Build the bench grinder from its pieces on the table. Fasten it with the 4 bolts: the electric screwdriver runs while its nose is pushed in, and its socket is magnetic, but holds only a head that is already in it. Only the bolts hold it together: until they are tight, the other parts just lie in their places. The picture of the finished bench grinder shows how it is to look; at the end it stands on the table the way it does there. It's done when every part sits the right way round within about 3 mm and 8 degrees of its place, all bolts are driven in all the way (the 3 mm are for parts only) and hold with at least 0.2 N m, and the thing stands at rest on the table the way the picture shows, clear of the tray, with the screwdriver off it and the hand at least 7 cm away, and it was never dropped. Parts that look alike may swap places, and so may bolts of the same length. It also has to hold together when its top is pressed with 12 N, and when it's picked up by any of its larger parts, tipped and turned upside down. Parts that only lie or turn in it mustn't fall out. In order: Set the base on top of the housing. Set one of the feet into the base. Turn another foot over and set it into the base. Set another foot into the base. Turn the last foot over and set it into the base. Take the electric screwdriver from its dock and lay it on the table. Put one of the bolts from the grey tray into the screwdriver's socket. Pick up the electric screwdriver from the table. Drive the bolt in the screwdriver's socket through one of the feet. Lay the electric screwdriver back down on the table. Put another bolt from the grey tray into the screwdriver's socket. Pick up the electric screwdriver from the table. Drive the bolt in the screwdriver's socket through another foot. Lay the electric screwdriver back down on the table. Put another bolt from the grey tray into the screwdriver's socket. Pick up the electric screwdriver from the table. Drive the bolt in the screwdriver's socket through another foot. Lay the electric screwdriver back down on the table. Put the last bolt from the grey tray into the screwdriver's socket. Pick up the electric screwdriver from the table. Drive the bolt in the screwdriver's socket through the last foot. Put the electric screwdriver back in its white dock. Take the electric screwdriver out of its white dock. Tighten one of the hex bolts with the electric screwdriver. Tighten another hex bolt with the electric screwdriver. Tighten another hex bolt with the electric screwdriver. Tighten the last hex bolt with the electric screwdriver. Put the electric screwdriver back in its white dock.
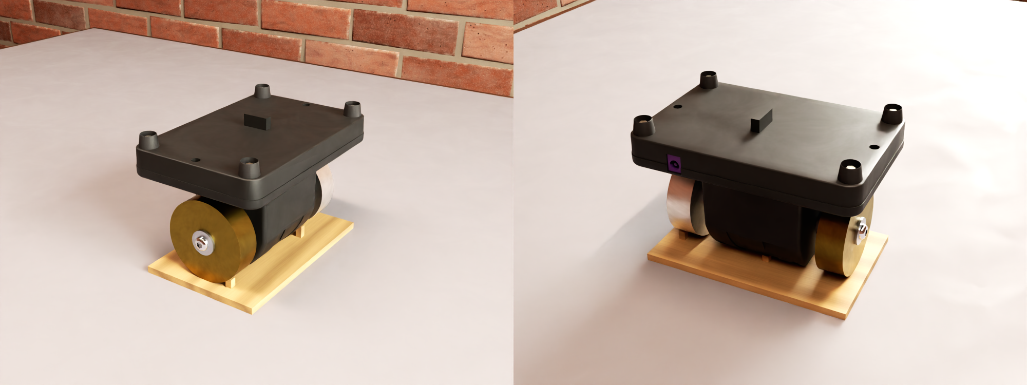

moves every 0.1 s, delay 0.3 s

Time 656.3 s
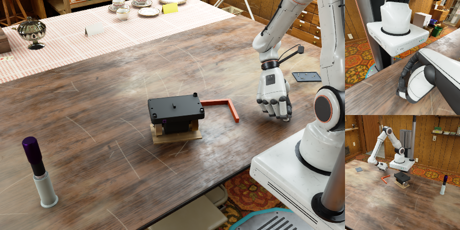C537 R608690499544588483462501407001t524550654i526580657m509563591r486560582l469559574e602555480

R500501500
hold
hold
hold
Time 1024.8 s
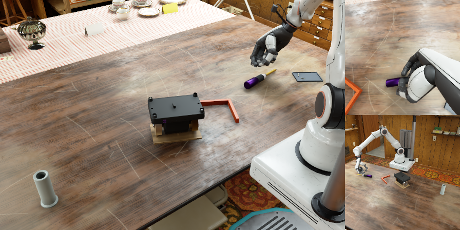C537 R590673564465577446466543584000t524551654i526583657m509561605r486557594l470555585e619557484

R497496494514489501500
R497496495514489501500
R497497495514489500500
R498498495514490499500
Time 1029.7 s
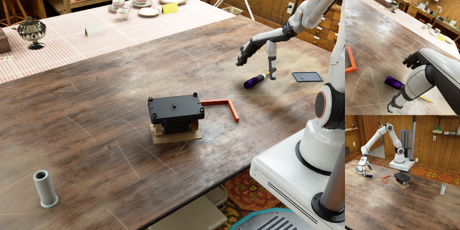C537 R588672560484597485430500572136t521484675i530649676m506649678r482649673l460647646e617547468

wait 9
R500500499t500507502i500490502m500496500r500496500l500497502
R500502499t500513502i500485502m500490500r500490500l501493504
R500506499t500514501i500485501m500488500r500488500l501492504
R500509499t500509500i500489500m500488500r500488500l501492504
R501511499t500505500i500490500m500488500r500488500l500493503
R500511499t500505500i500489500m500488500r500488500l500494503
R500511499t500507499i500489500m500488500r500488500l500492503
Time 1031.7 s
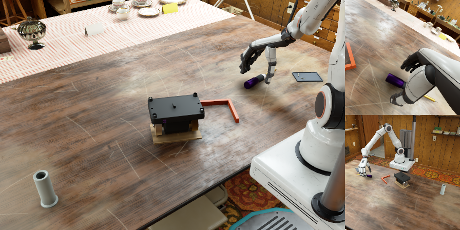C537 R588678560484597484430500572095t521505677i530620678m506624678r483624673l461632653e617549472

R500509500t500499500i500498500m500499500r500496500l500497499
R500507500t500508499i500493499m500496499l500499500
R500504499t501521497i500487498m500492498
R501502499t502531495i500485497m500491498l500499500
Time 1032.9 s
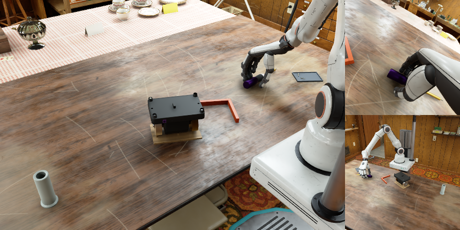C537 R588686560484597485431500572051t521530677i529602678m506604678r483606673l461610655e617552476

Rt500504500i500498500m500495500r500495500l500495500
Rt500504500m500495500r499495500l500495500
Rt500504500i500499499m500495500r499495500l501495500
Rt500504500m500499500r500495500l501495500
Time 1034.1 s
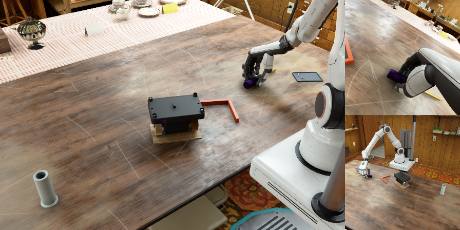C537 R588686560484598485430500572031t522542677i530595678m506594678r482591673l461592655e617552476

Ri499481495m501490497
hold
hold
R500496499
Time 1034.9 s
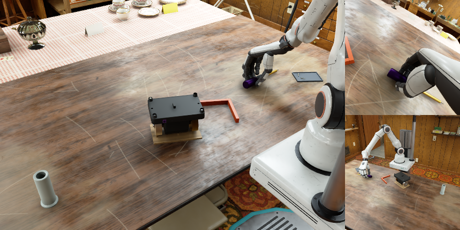C537 R588685560484597485430500572027t523545676i529595678m506593678r483590673l461592655e617552476

R500496500t500531489
hold
hold
hold
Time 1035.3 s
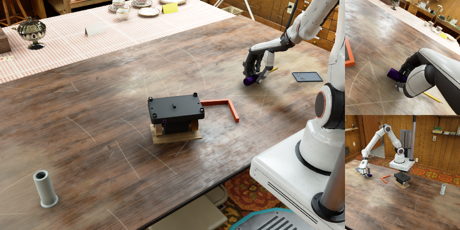C537 R588682560484597485430500572027t523545676i530595678m506593678r483590673l461592655e617551474

hold
hold
hold
hold
hold
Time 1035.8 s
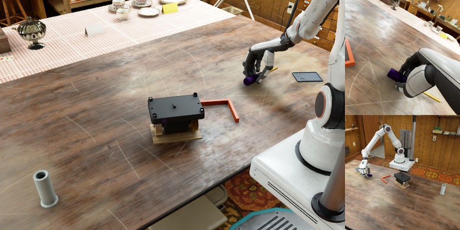C537 R588682560484597485430500572027t523545676i530594678m506593678r483590673l461592655e617551474

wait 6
Rm500490496
hold
Rt499531488
Rt499531489
hold
hold
hold
hold
hold
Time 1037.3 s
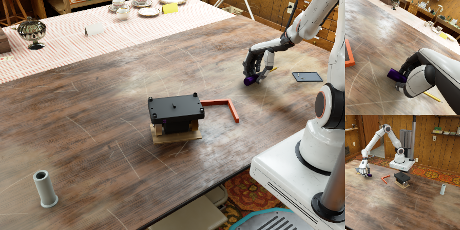C537 R588682560484597485430500572027t522544676i530594678m505592678r483590673l461592655e617551474

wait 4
Rr500495499
hold
hold
hold
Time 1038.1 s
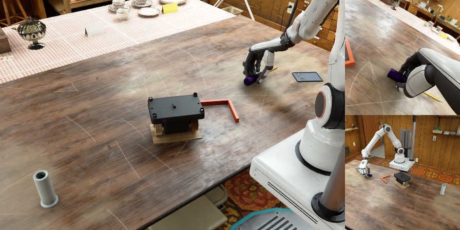C537 R588682560484597485430500572028t522544676i530594678m505592677r483590673l461592655e617551474

hold
hold
hold
hold
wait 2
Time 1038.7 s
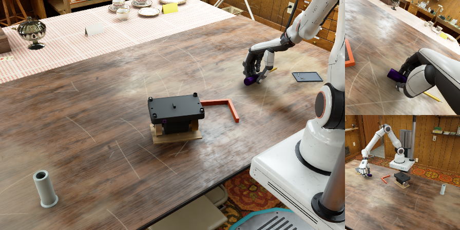C537 R588682560484597485430500572028t522544676i530594677m505592678r482590673l461592655e617551474

hold
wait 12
R500495499
R500491499
R498484497500500501500
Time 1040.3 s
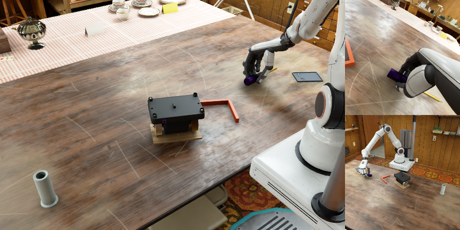C537 R588682560484597485430500572028t522544676i530594677m505592678r482590673l461592655e617551474

R496478494499501502500
R491472490497501505500
R486470485495502508500
R481469480494503511500
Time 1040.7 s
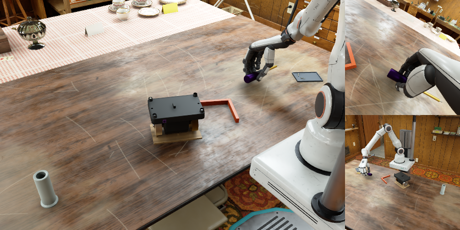C537 R587678560482597484431499572028t522544676i530594677m505592678r482590673l461592655e617550472

R477470476493503513500
R476471475491502515500
R476471475490502515500
R476471474490502515500
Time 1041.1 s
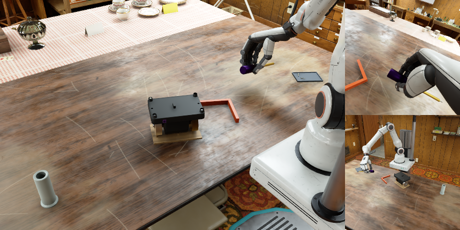C537 R579665552469593479434495575028t522544676i530594677m505592678r482590673l461592655e616546464

R475472474489501516500
R475472474489500516500
R475472475489500515500
R475473475488499515500
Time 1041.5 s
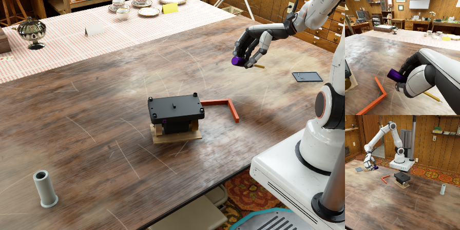C537 R567651541449580468438491578028t522544676i530594677m505592678r482590673l461592655e616543457

R475475475487498515500
R475475476487498515500
R475475476487497514500
R476475477488496514500
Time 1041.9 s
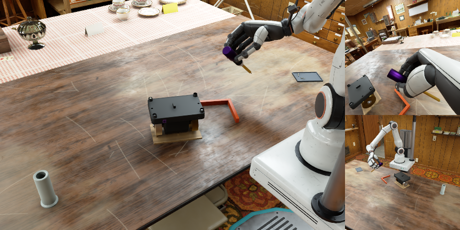C537 R555639529433560456439490579028t521544676i530594677m505592678r482590673l461592655e615542453

R476476477487496514500m501490496
R475476477486495513500
R475477478487494512500
R475478477487493512500r500495498
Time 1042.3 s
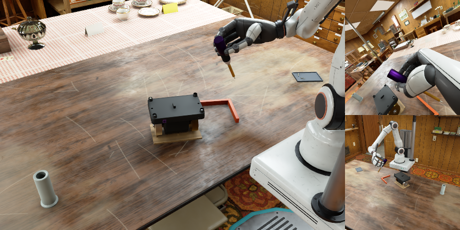C537 R543627518425536444438491578028t521544676i530594677m505592677r482590673l461592655e613542453

R475479478486493511500
R476480479487493510500
R477482480488493510500t501531489r501494498
R482488484490494508500
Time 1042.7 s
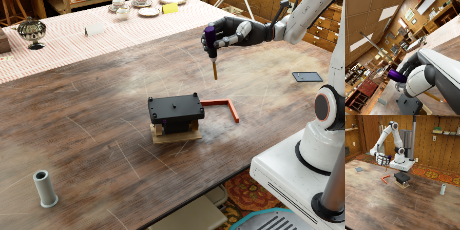C537 R532615507427510432432495573028t521544676i530594677m506592677r482590673l461592655e610542454

R486495488492495506500m501491497
R492503493495497504500
R496508496497498502500
R500509498
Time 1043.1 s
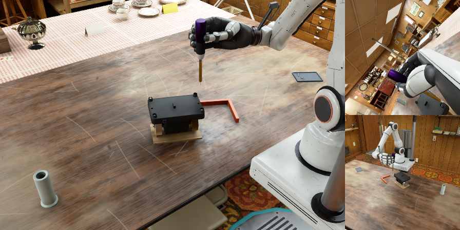C537 R523608499434490425425497566028t521544676i530594677m506592677r482590673l461592655e606544458

R501506499
R501503499
hold
hold
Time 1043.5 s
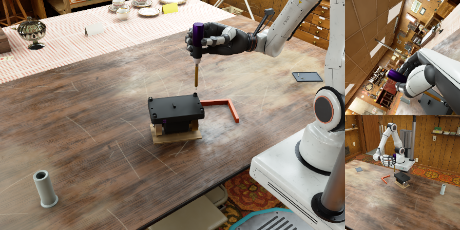C537 R521611498437485424423497564028t521544676i530594677m506592677r482590673l461592655e604546463

hold
hold
hold
hold
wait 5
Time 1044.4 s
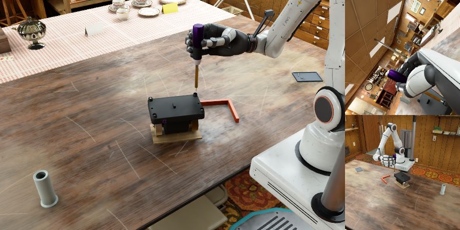C537 R521612498437485424424497564028t521544676i530594677m506592677r482590673l461592655e604546463

hold
hold
hold
hold
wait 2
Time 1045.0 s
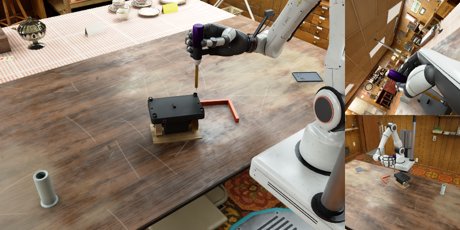C537 R521612498437485424424497564028t521544676i530594677m506592677r482590673l461592655e604546463

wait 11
Rt502531489
Rr500495498
hold
Rt501531489
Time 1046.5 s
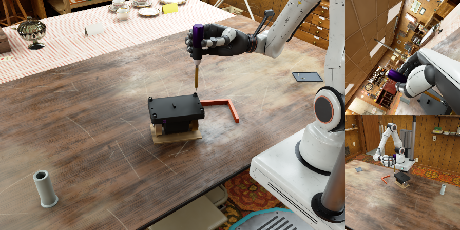C537 R521612498437485424424497564028t521544676i530594677m506592677r482590673l461592655e604546463

hold
hold
hold
hold
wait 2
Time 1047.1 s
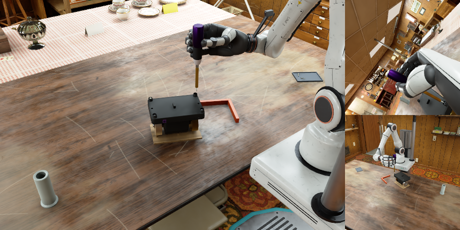C537 R521612498437485424424497564028t522544676i530594677m506592677r482590672l461592655e604546463

hold
hold
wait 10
Rr501496499
hold
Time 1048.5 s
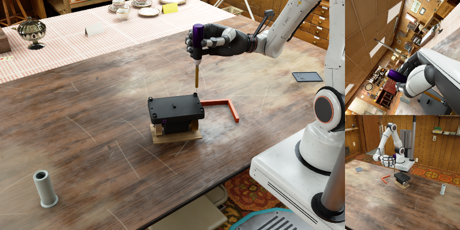C537 R521612498437485424424497564028t522544676i530594677m506592677r482590672l461592655e604546463

hold
Rm501490496
hold
hold
hold
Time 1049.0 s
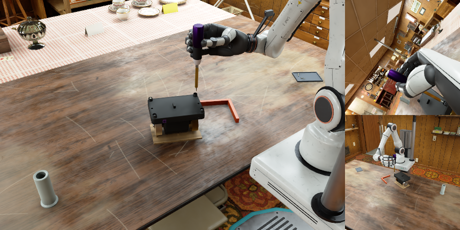C537 R521612498437485424424497564028t522544676i530594677m506592677r482590673l461592655e604546463

hold
hold
Ri499482494
hold
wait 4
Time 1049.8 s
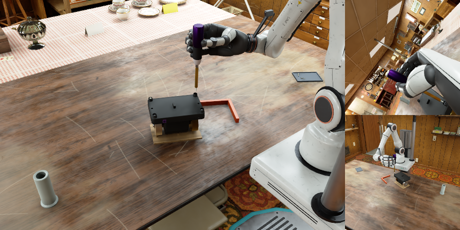C537 R521612498437485424424497564028t522544676i530593677m506592677r482590673l461592655e604546463

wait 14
R501501499499500501500
R501503499t502531490
R500505499499500501500
R500505499499500501500t502531489i499482495m500491497
R500504499
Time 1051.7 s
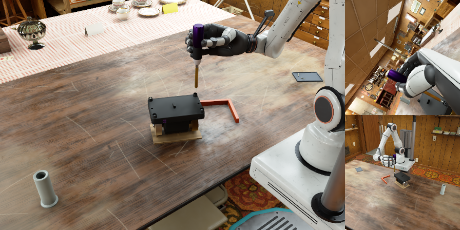C537 R521612498437484424424497564028t522544676i530593677m506592677r482590673l461592655e603546464

R501501500
R501500500
hold
hold
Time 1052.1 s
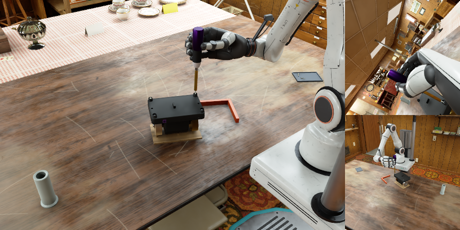C537 R521614498437483424424497564028t522544676i529594677m506592677r482590673l461592655e603547467

hold
hold
hold
hold
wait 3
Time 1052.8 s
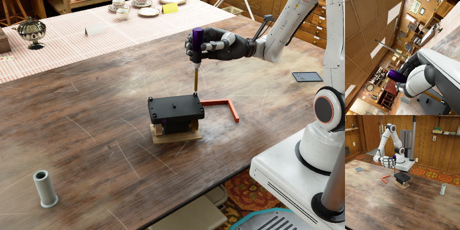C537 R521615498437483424424497564028t522544676i529594677m506592677r482590673l461592655e603547467

hold
hold
Rr500496499
hold
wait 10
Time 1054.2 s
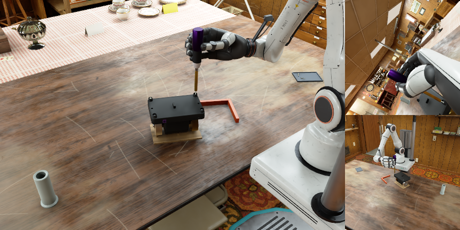C537 R521615498437483424424497564028t522544676i529594677m506592677r482590673l461592655e603547467

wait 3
R500498500
R499499500
R500502499
R501503499
hold
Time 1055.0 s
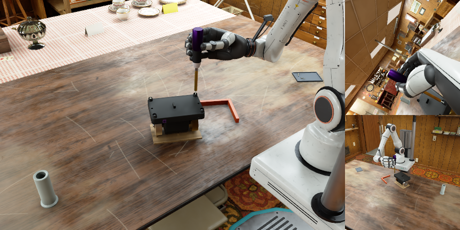C537 R521614498437483424424497564028t522544676i529594677m506592677r482590673l461592655e603547467

hold
R501499499
hold
hold
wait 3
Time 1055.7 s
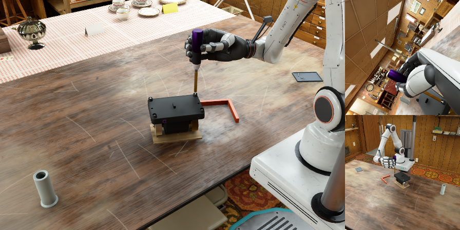C537 R521616498437483424424497564028t522544676i529594677m506592677r482590673l461592655e602548468

hold
hold
hold
hold
hold
Ri500481494
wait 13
R500499500
R501499501
R501501501
R501503500
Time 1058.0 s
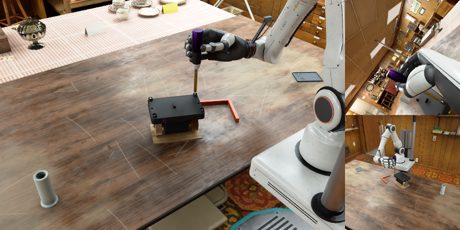C537 R521616498437483424424497564028t522544676i530593677m506592677r482590673l461592655e602548468

hold
hold
hold
hold
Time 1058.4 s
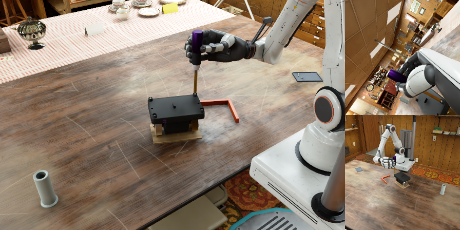C537 R521617498437483424424497564028t522544676i530593677m506592677r482590673l461592655e602548469

hold
hold
hold
hold
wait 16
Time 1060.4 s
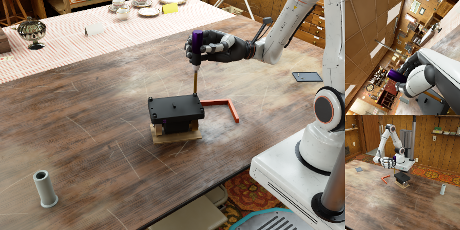C537 R521617498437483424424497564028t522544676i530593677m506592677r482590673l461592655e602548469

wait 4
R501500499
R501501499
R501502499
R501502499
R500503499t501531489
hold
hold
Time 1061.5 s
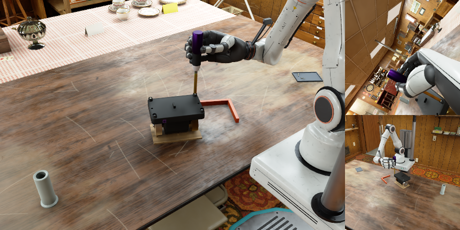C537 R521618498437483424424497565028t522544676i530593677m506592677r482590673l461592655e602549470

hold
R501502499
hold
hold
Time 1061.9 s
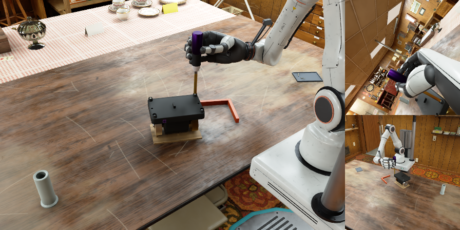C537 R521618498437483424424497565028t522544676i530594677m506592677r482590673l461592655e602549470

R501502499
hold
hold
hold
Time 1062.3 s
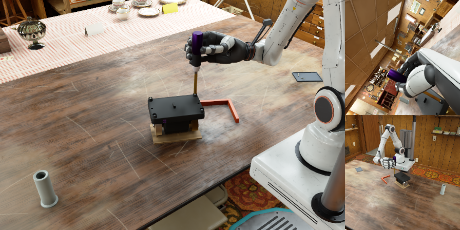C537 R521618498437482425424497565028t522544676i530594677m506592677r482590673l461592655e602549470

R500502499
hold
R501502499
R501502499
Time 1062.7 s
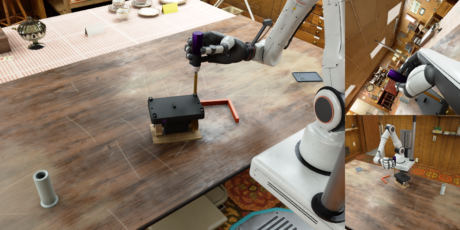C537 R521618498437482425424497565028t522544676i530594677m506592677r482590673l461592655e602549470

Rt500531489
hold
hold
hold
